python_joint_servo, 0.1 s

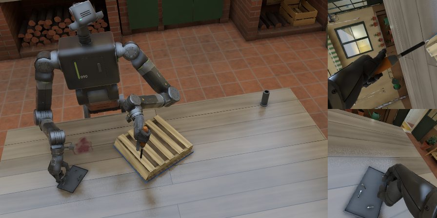R joints 11 18 -19 108 2 -85 62, 454 -202 28, 3 26 -97, 81 -57 -13, 2, tips 17 34 106, 18 60 108, 7 43 74, -10 41 66, -21 39 60. L joints 28 34 -35 126 -11 -82 -19, 506 253 244, 55 71 -44, -79 61 -1, 0, tips 66 -96 78, 22 -30 72, 6 -28 61, -11 -27 54, -28 -40 69. Torso joints 324. Base. Camera 1534 164 1415, -72 10 -68, 18 98 -4
right.servo_j([0.189, 0.309, -0.326, 1.888, 0.027, -1.487, 1.076])
right.gripper.move(0.002)
right.move_thumb(0.017, 0.034, 0.106)
right.move_index(0.018, 0.060, 0.108)
right.move_middle(0.007, 0.043, 0.074)
right.move_ring(-0.010, 0.041, 0.066)
right.move_little(-0.021, 0.039, 0.060)
left.servo_j([0.486, 0.597, -0.616, 2.201, -0.193, -1.439, -0.324])
left.gripper.move(0.000)
left.move_thumb(0.066, -0.096, 0.078)
left.move_index(0.022, -0.030, 0.072)
left.move_middle(0.006, -0.028, 0.061)
left.move_ring(-0.011, -0.027, 0.054)
left.move_little(-0.028, -0.040, 0.069)
torso.move(0.324)
base.move(0.000, 0.000, 0.000)

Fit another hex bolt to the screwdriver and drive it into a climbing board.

right.servo_j([0.266, 0.199, -0.394, 1.791, -0.260, -1.701, 1.247])
right.move_thumb(0.018, 0.035, 0.106)
right.move_ring(-0.010, 0.041, 0.065)
right.move_little(-0.021, 0.039, 0.059)
left.servo_j([0.414, 0.777, -0.539, 2.223, -0.126, -1.322, -0.350])
left.move_thumb(0.064, -0.095, 0.080)
left.move_index(0.022, -0.029, 0.067)
left.move_middle(0.006, -0.031, 0.059)
left.move_ring(-0.011, -0.028, 0.051)
left.move_little(-0.028, -0.040, 0.067)
